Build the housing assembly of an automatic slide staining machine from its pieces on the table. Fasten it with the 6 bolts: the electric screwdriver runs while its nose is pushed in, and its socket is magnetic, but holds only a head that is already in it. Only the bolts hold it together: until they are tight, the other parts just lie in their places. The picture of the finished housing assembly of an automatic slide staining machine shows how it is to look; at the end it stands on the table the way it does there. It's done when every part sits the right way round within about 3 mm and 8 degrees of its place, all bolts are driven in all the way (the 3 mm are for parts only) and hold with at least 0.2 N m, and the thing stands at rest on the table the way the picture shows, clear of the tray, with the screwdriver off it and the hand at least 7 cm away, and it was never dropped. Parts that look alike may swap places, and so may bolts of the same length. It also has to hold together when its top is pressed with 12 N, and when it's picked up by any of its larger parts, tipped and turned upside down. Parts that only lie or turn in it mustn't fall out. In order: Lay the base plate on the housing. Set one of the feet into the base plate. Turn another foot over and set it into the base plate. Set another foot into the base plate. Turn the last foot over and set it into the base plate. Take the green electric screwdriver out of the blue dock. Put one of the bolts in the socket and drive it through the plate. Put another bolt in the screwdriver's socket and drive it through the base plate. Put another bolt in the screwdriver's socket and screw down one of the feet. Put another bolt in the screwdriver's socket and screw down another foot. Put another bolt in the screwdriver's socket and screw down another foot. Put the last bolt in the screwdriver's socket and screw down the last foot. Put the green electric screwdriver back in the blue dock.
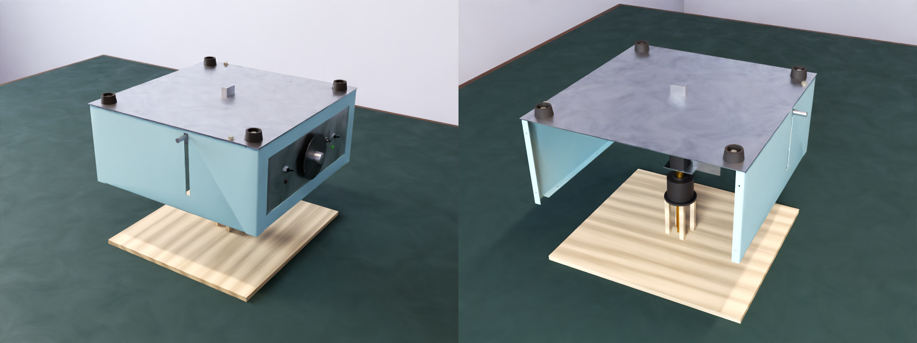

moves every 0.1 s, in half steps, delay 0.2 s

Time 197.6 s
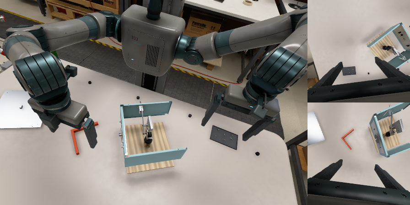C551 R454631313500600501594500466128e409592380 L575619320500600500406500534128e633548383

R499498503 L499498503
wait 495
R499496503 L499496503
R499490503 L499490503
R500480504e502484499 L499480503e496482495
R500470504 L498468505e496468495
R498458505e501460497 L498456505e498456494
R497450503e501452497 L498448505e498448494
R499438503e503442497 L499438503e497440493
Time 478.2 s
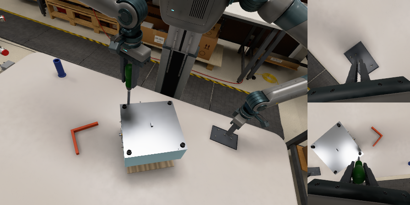C551 R493620367500600501418499557035e419539407 L629693361502600497423499436009e697579381

R499508503
hold
R499508503
hold
R499508503
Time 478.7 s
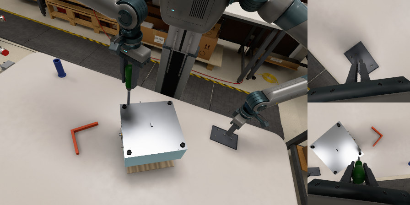C551 R493621367500600501418499557035e419539407 L629693361502600497423499436009e697579381

R499508503
hold
R499508503
R499508503
hold
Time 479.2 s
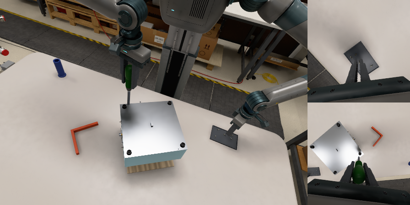C551 R493621367500600501418499557035e419540407 L629693361502600497423499436009e697579381

R499508503
hold
R499510503
hold
R499508503
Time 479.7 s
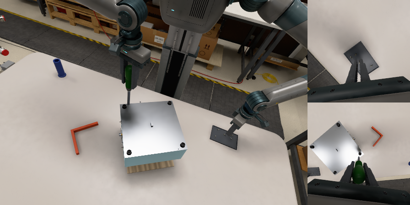C551 R493622367500600501418499557035e420540407 L629693361502600497423499436009e697579381

hold
hold
R499508503
hold
hold
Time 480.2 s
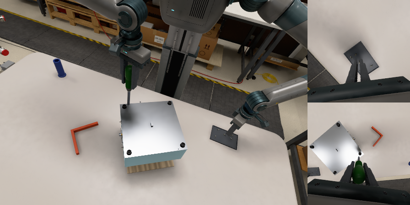C551 R493622367500600501418499557035e420540407 L629693361502600497423499436009e697579381

R499510503
hold
hold
R499508503
hold
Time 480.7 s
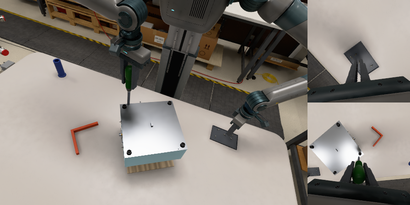C551 R493622367500600501418499557035e420540407 L629693361502600497423499436009e697579381

hold
R499508503
hold
R499510503
hold
